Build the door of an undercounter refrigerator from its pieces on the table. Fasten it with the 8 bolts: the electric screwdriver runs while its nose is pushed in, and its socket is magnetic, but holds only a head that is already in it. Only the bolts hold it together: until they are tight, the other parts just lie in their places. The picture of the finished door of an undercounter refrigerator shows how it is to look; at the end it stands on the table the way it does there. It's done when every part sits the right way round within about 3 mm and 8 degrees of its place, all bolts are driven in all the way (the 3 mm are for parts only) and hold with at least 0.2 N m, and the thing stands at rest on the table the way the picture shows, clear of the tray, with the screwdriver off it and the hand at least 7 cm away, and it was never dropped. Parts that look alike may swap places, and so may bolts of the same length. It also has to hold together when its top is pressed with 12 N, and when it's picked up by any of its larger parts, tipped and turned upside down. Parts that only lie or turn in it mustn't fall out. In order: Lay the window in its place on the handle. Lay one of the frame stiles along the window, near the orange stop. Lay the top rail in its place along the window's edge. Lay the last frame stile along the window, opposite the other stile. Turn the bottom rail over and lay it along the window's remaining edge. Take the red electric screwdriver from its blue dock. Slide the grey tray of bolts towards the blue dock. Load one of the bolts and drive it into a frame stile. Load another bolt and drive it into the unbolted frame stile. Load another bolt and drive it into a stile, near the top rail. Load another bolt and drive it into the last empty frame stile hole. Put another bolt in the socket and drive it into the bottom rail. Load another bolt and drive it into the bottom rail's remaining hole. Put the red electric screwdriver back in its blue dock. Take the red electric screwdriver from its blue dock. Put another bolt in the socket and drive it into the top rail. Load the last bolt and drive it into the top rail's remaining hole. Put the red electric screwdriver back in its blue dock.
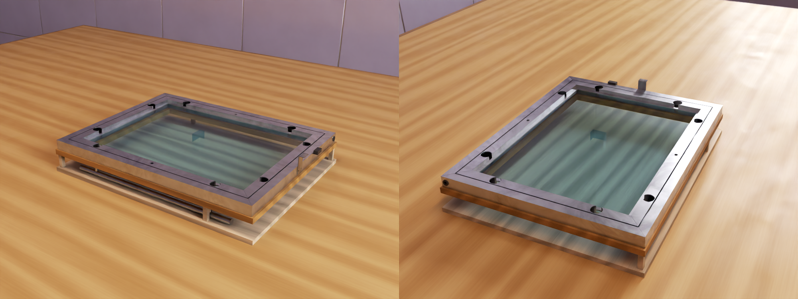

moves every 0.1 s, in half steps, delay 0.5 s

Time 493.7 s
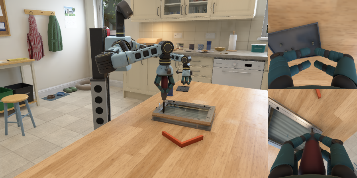C516 R540578508499600496401499490007t519488629i519511629m481511629r481488629e465539499 L610616667507600495552501586007t519512609i519488609m481488609r481512609e542550711

R496502502i503481490m503483491r503519490
R498502501i503481490m503483491r503519490
Ri503481490m503483491r503519490
R499500503i503481490m503483491r503519490
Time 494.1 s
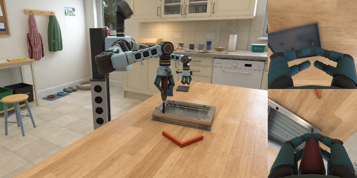C516 R540579507499600496401499490007t519488629i519511629m481511629r481488629e465539499 L610616667507600495552501586007t519512609i519488609m481488609r481512609e542550711

Ri503481490m503483491r503519490
Ri503481490m503483491r503519490
Ri503481490m503483491r503519490
Ri503481490m503483491r503519490
Ri503481490m503483491r503519490
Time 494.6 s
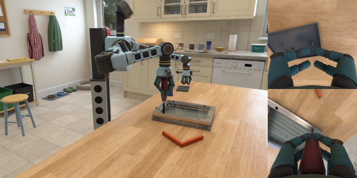C516 R540580508499600496401499490007t519488629i519511629m481511628r481488629e465539499 L609616667507600495552501586007t519512609i519488609m481488609r481512609e542550711

Ri503481490m503483491r503519490
R498498501i503481490m503483491r503519490
R498502501i503481490m503483491r503519490
R498506501i503481490m503483491r503519490
R496508502t499511495i503481490m503483491r503519490
R496508502i503481490m503483491r503519490
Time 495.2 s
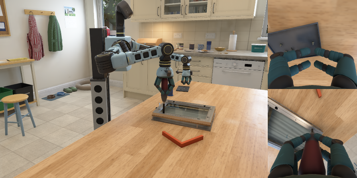C516 R540580508499600496401499490007t519488629i519511629m481511628r481488629e465539499 L610616667507600495552501586007t519512609i519488609m481488609r481512609e542550711

R497508504i503481490m503483491r503519490
R499512503i503481490m503483491r503519490
Ri503481490m503484491r503519490
R498510501i503481490m503484491r503519490
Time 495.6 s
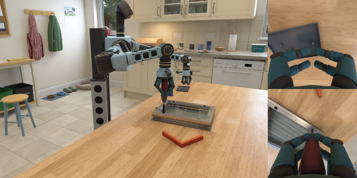C516 R540581507499600496401499490007t519488629i519511629m481511628r481488629e465539499 L610616667507600495552501586007t519512609i519488609m481488609r481512609e542550711

R496508502i503481490m503484492r503519490
Ri503481490m503484492r503519490
Ri503481490m503484492r503519490
R498508501t498511495i503481490m503484492r503519490
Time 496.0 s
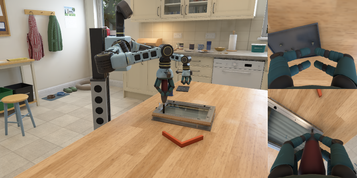C516 R540582508500600496401499490007t519489629i519511629m481510628r481488629e464539499 L609616668507600495552501586007t519512609i519488609m481488609r481512609e542550711

Ri503481490m503484492r503519490
R498510501i503481490m503484492r503519490
Ri503481490m503484492r503519490
Ri503481490m503484492r503519491
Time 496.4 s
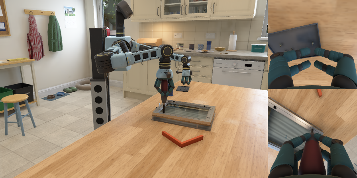C516 R540583508500600496401499490007t519489629i519511629m481511628r481489629e464539499 L609616668507600495552501586007t519512609i519488609m481488609r481512609e542550711

Ri503481490m503484492r503519491
Ri503481490m503484492r503519490
R497510499i503481490m503484492r503519490
Ri503481490m503484492r503519490
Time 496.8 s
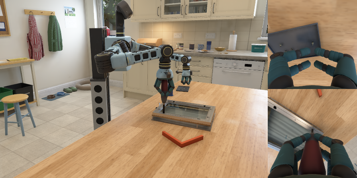C516 R540583508500600496401499490007t519489629i519511629m481511628r481489629e464539499 L609616668507600495552501586007t519512609i519488609m481488609r481512609e542550711

Ri503481490m503484492r503519490
Ri503481490m503484492r503519490
Ri503481490m503484492r503519490
R497510499i503481490m503484492r503519491
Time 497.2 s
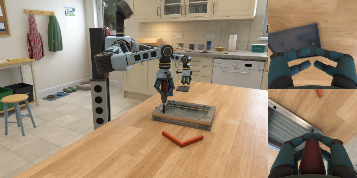C516 R540583508500600496401499490007t519489629i519511629m481511628r481489629e464539499 L609616668507600495552501586007t519512609i519488609m481488609r481512609e542550711

Ri503481490m503484492r503519491
Ri503481490m503484492r503519490
R498510501i503481490m503484492r503519490
Ri503481490m503484492r503519490
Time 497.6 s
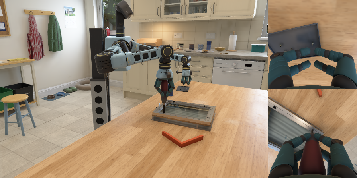C516 R540583508500600496401499490007t519489629i519511629m481511628r481489629e464539499 L609616668507600495552501586007t519512609i519488609m481488609r481512609e542550711

Ri503481490m503484492r503519490
Ri503481490m503484492r503519491
Ri503481490m503484492r503519491
Ri503481490m503484492r503519491
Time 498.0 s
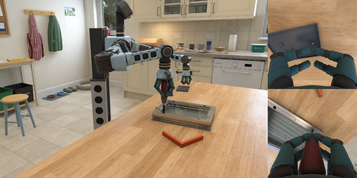C516 R540583508500600496401499490007t519489629i519511629m481511628r481489629e464539499 L609616668507600495552501586007t519512609i519488609m481488609r481512609e542550711

Ri503481490m503484492r503519490
R496510500i503481490m503484492r503519490
Ri503481490m503484492r503519490
Ri503481490m503484492r503519490
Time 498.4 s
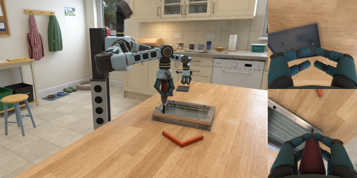C516 R540583508500600496401499490007t519489629i519511629m481511628r481489629e464539499 L609616668507600495552501586007t519512609i519488609m481488609r481512609e542550711

Ri503481490m503484492r503519490
Ri503481490m503484492r503519490
Ri503481490m503484492r503519491
Ri503482491m503483492r503518491
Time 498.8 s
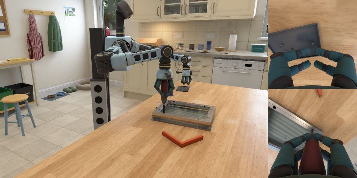C516 R540583508500600496401499490007t519489629i519511629m481511628r481489629e464539499 L609616668507600495552501586007t519512609i519488609m481488609r481512609e542550711

Ri503481490m503484492r503519491
Ri503481490m503484492r503519490
Ri503481490m503484492r503519490
R498510501i503481490m503484492r503519490
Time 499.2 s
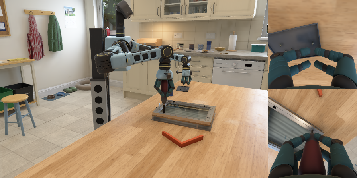C516 R540584508500600496401499489007t519488629i519511628m481511628r481489629e464539499 L609616668507600495552501586007t519512609i519488609m481488609r481512609e542550711

Ri503481490m503484492r503519491
R497512499i503481490m503484492r503519491
Ri503481490m503484492r503519491
Ri503481490m503484492r503519490
Ri503481490m503484492r503519490
Ri503481490m503484492r503519491
Ri503481490m503484492r503519491
Ri503481490m503484492r503519491
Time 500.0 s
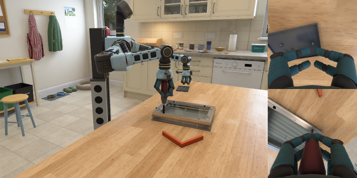C516 R540584508500600496401500490007t519488629i519511628m481511628r481489629e464539499 L609616668507600495552501586007t519512609i519488609m481488609r481512609e542550711

Ri503481490m503484492r503519491
Ri503481490m503484492r503519491
Ri503481490m503484492r503519491
Ri503481490m503484492r503519491
Ri503481490m503484492r503519491
Ri503481490m503484492r503519491
Ri503481490m503484492r503519491
Ri503481491m503484493r503519491
Ri503481491m503484493r503519491
Ri503481490m503484492r503519491
Ri503481490m503484492r503519491
Ri503481490m503484492r503519491
Ri503481490m503484492r503519491
Ri503481490m503484492r503519491
Ri503481490m503484492r503519491
Ri503481490m503484492r503519491
Ri503481490m503484492r503519491
Ri503481490m503484492r503519491
Ri503481490m503484492r503519491
Ri503481490m503484492r503519491
Ri503481490m503484492r503519491
Ri503481490m503484492r503519491
Ri503481490m503484492r503519491
Ri503481490m503484492r503519491
Ri503481490m503484492r503519491
Ri503481490m503484492r503519491
Ri503481490m503484492r503519491
Ri503481490m503484492r503519491
Ri503481490m503484492r503519491
Ri503481490m503484492r503519491
Ri503481490m503484492r503519491
Ri503481490m503484492r503519491
Ri503481490m503484492r503519491
Ri503481490m503484492r503519491
Ri502481490m503484492r503519491
Ri502481490m503484492r503519491
Ri502481490m503484492r503519491
Ri502481490m503484492r503519491
Ri502481490m503484492r503519491
Ri502481490m503484492r503519491
Ri502481490m503484492r503519491
Ri502481490m502484492r503519491
Ri502481490m502484492r502519491
Ri502481490m502484492r502519491
Ri502481490m502484492r502519491
Ri502481490m502484492r502519491
Ri502481490m502484492r502519491
Ri502481490m502484492r502519491
Ri502481490m502484492r502519491
Ri502481490m502484492r502519491
Ri502481490m502484492r502519491
Ri502481490m502484492r502519491
Ri502481490m502484493r502519491
Ri502481490m502484493r502519491
Ri502481490m502484492r502519491
Ri502481490m502484492r502519491
Ri502481490m502484492r502519491
Ri502481490m502484492r502519491
Ri502481490m502484492r502519491
Ri502481490m502484492r502519491
R497510499i502481490m502484492r502519491 L499504498
R497506499i502481490m502484492r502519491 L499516498
R497500499i502481490m502484492r502519491 L500526500500502500500
R498492501i502481490m502484492r502519490e504506500 L498532501
R496482502i502481490m502484492r502519490 L498528501
R496470502i502481490m502484492r502519490 L498524501
R498456505i502481490m502484492r502519490 L498516501
R501442515500496500500i502481490m502484492r502519490 L496510502499500498500
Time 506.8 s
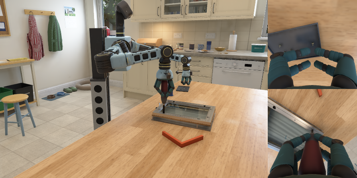C516 R540583508500600496401499490007t519488629i519511629m481511628r481488629e464539499 L609617668507600495552501586007t519512609i519488609m481488609r481512609e542550711

R509444531502490499500i502481490m502484492r502519490 Lr500501501
R521454557503480496500i502481490m502484492r502519490
R530466579505472496500i502481490m502484492r502519490 Lr500502501
R539468599505466493500i502481490m502484492r502519490 Lt500501501
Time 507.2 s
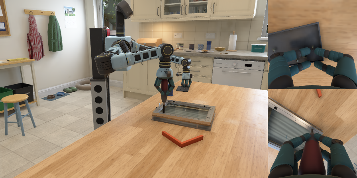C516 R540581507500600496401499490007t519488629i519511629m481511628r481488629e464540499 L610622667507600495552501585007t519512609i519488609m481488609r481511609e542552709

R544470608507462492500i502481490m502484492r502519490 Li500499501r500502502
R544470617507460492500i502481490m502484492r502519490
R543472619507460492500i502481490m502484493r502519491
R541472620506460490500i502481490m502484493r502519491
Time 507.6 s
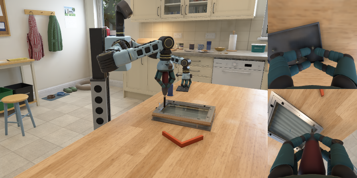C516 R542572513501600497402501483007t519488629i519511629m481511628r481488629e468538499 L610622667507600495552500585007t519512608i519489608m481488609r481511608e542552709

R543470619508458489500i502481490m502484492r502519490 Li500498502r500503503
R544470617509458491500i502481490m502484492r502519490e580448519 Lt500501502
R544470617509458491500i502481490m502484492r502519490
R545468618507460492500i502481490m502484492r502519490
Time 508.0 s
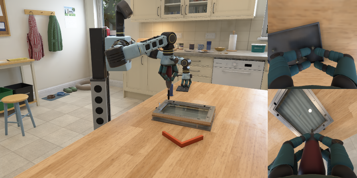C516 R549567532505600501408505462007t519488629i519511629m481511628r481488629e478532497 L610622667507600495552500585007t519512608i519489608m481488609r481511608e542552709

R545468620508460489500i502481490m502484492r502519490 Lt500502502
R546468622508458489500i502481490m502484492r502519490 Lr500503504
R545470620508458489500i502481490m502484492r502519490e582454553 Li500498502
R543470615509460491500i502481490m502484492r502519490
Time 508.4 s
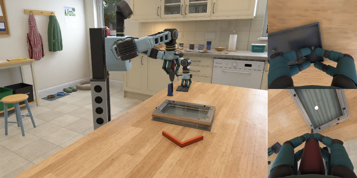C516 R557563552509599507420511441007t519488629i519511629m481511629r481488629e492524499 L610622667507600495552500585007t519512609i519489609m481488609r481511608e542552709

R538474604507464492500i502481490m502484492r502519490 Lr500504504
R532478584507470492500i502481490m502484492r502519490
R525482564505478493500i502481490m502484492r502519490
R515488539505486496500i502481490m502484492r502519490
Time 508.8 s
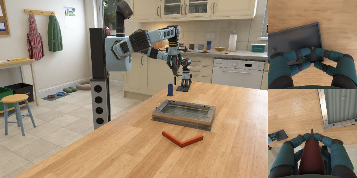C516 R565558572511599513438517424007t519488629i519511629m481511629r481488629e507515506 L610622667507600495552500585007t519512609i519488609m481488609r481511609e542553710

R509492522i502481490m502484492r502519490
Ri502481490m502484492r502519490 Lt500502501
Ri502481490m502484492r502519490 Li500498501
Ri502481490m502484492r502519490 Lr500505503
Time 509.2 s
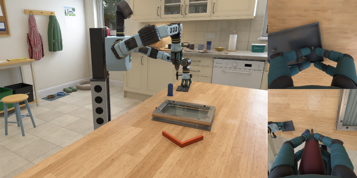C516 R571554589512598518455522413007t519488629i519511629m481511629r481488629e519508515 L610622667507600495552500585007t519512609i519488609m481488609r481511609e542552710

Ri502481490m502484492r502519490
Ri502481490m502484492r502519490 Lr500505504
Ri502481490m502484492r502519490 Li500498502
Ri502481490m502484492r502519490
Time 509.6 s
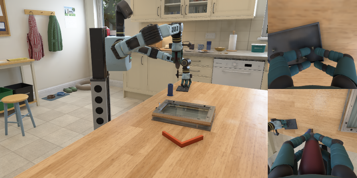C516 R572553592512597520459523412007t519488629i519511629m481511629r481488629e522508518 L610622667507600495552500585008t519512609i519488609m481488609r481511609e542552710

Ri502481490m502484492r502519491 Lr500505504
Ri502481490m502484492r502519491
Ri502481490m502484492r502519490
Rt499511495i502481490m502484492r502519490
Ri502481490m502484492r502519490
Ri502481490m502484492r502519490
Ri502481490m502484492r502519490
Ri502481490m502484492r502519490
Ri502481490m502484492r502519490 Lr500506505
Ri502481490m502484492r502519490
Ri502481490m502484492r502519490
Ri502481490m502484492r502519490 Lt500496501i500504501m500505500r500498503
Ri502481490m502484492r502519490 Lt500495500i500505500r500496501
Ri502481490m502484492r502519490 Lt500495500m500505500r500495500
Ri502481490m502484492r502519490 Lt500495500i500505500m500505500r500495500
Ri502481490m502484492r502519490 Lt500499500i500501500m500501499r500500501
Ri502481490m502484492r502519490 Lt500498499i500504498m500504497r500497498
Ri502481490m502484492r502519490 Lt500496497i500507495m500508494r500493496
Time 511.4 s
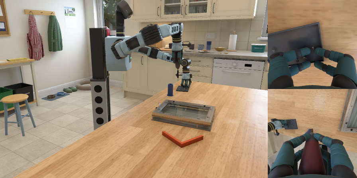C516 R572553592512597521459524412007t519488629i519511629m481510629r481488629e522508518 L610622667508600495552500585008t519512609i519488609m481489609r481512609e542552710

Ri502481490m502484492r502519490 Lt500495496i500509494m500510492r500491494
Ri502481490m502484492r502519490 L498502501t500496498i500506496m500508494r500494496
Ri502481490m502484491r502519490 L498500501m500508494r500494496
Ri502481490m502484491r502519490 L498496501t500496498i500506496m500509494r500493496
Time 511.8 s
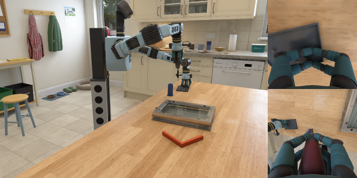C516 R573553593512597520459524412007t519488629i519511629m481510629r481488629e522508518 L610622668507600495552500585000t519506609i519494609m481493610r481507608e542552710

Ri502481490m502484492r502519490 L498492501
Ri502481490m502484492r502519490 L498488501
Ri502481490m502484492r502519490 L498484501t500496497i500507495m500510493r500492495
Ri502481490m502484492r502519490 L498484501
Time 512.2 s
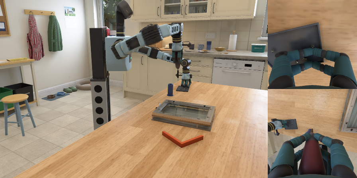C516 R573553592512597520459524412007t519488629i519511629m481510629r481488629e522508518 L610623668507600495552501585000t519504607i519496607m481494608r481505607e542552710

Ri502481490m502484492r502519490
Ri502481490m502484492r502519490 L496492500
Ri502481490m502484492r502519490
Ri502481490m502484492r502519490
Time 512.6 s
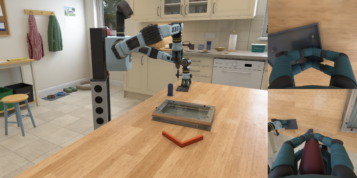C516 R573553593512597520459524412007t519488629i519511629m481510628r481488629e522508518 L610622668507600495552501585000t519504607i519496607m481494609r481505608e542552710

Ri502481490m502484492r502519490 L498498501
Ri502481490m502484492r502519490
Ri502481490m502484492r502519490
Ri502481490m502484492r502520490
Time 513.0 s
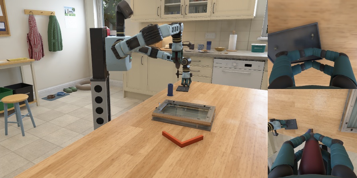C516 R573553592512597520459524412007t519488629i519511629m481510628r481488629e522508518 L610620668507600495552501585000t519504607i519496607m481495609r481505608e542551710

Ri502481490m502484492r502520490
Ri502481490m502484492r502519490
Ri502481490m502484492r502519490
Ri502481490m502484492r502520490
Ri502481490m502484492r502520490
Ri502481490m502484492r502520490
Ri502481490m502484492r502520490
Ri502481490m502484492r502520490
Ri502481490m502484492r502520490
Ri502481490m502484492r502520490
Ri502481490m502484492r502520490
Ri502481490m502484492r502520490
Ri502481490m502484492r502520490
Ri502481490m502484492r502520490 L498494501
Ri502481490m502484492r502520490 L498482501t500500499i500502498m500504496r500496497
Ri502481490m502484492r502520490 L498472501t500505501i500496501m500497499r500503500
Ri502481490m502484492r502520490 L498476501t500508502i500492502m500494500r500507501
Ri502481490m502484492r502520490 L497486499m500494500
Ri502481490m502484492r502520490
Ri502481490m502484492r502520490
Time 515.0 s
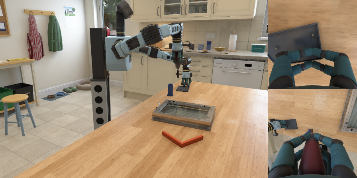C516 R573553593512597520459524412007t519488629i519511629m481510628r481488629e522508518 L610620668507600495552501585000t519504607i519496607m481495609r481505608e542551711

Ri502481490m502484492r502520490
Ri502481490m502484492r502520490
Ri502481490m502484492r502520490
Ri502481490m502484492r502520490
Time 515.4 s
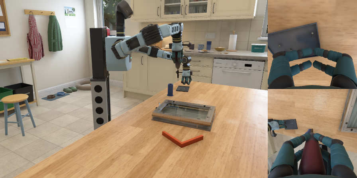C516 R573553593512597520459524412007t519488629i519511629m481510628r481488629e522508518 L610616668507600495552501585004t519511609i519491609m481490609r481510609e542550711

Ri502481490m502484492r502520490
Ri502481490m502484492r502520490
Ri502481490m502484492r502520490
Ri502481490m502484492r503520490
Ri502481490m503484492r503520490
Ri502481490m503484492r503520490
Ri502481490m503484492r503520490
Ri502481490m503484492r503520490
Ri502481490m503484492r503520490
Ri502481490m503484492r503520490
Ri503481490m503484492r503520490
Ri503481490m503484492r503520490
Ri503481490m503484492r503520490
Ri503481490m503484492r503520490
Ri503481490m503484492r503520490
Ri503481490m503484492r503520490
Ri503481490m503484492r503520490
Ri503481490m503484492r503520490
Ri503481490m503484492r503520490
Ri503481490m503484492r503520490
Ri503481490m503484492r503520490
Ri503481490m503484492r503520490
Ri503481490m503484492r503520490
Ri503481490m503484492r503520490
Ri503481490m503484492r503520490
Ri503481490m503484492r503520490
Ri503481490m503484492r503520490
Ri503481490m503484492r503520490
Ri503481490m503484492r503520490
Ri503481490m503484492r503520490
Ri503481490m503484492r503520490
Ri503481490m503484492r503520490
Ri503481490m503484492r503520490
Ri503481490m503484492r503520490
Ri503481490m503484492r503520490
Ri503481490m503484492r503520490
Ri503481490m503484492r503520490
Ri503481490m503484492r503520490
Ri503481490m503484492r503520490
Ri503481490m503484492r503520490
Ri503481490m503484492r503520490
Ri503481490m503484492r503520490 L498498501500502500500
Ri503481490m503484492r503520490 L492498502503512501500
Ri503481490m503484492r503520490 L484498503504530503500
Rt498510496i503481490m503484492r503520490 L472500507504554505500
Ri503481490m503484492r503520490 L462500510507578505500
Ri503481490m503484492r503520490 L462500510507580505500
Ri503481490m503484492r503520490 L469500509507566505500
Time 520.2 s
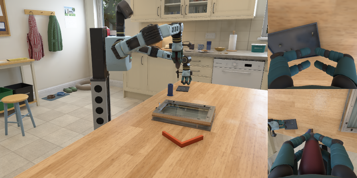C516 R573553593512597520459524412007t519488629i519511629m481510628r481488629e522508518 L610616668507600495553501585008t519512609i519488609m481488609r481512609e542550711

Ri503481490m503484492r503520490 L480500505504542505500
Ri503481490m503484492r503520490
Ri503481490m503484492r503520490
Ri503481490m503484492r503520490
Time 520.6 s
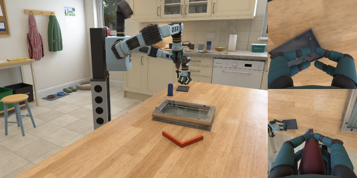C516 R573553593512597520459524412007t519488629i519511629m481510628r481488629e522508518 L605616669503600497578500563008t519512609i519488609m481488609r481512609e541550713

Ri503481490m503484492r503520490
Ri503481490m503484492r503520490
Ri503481490m503484492r503520490
Ri503481490m503484492r503520490
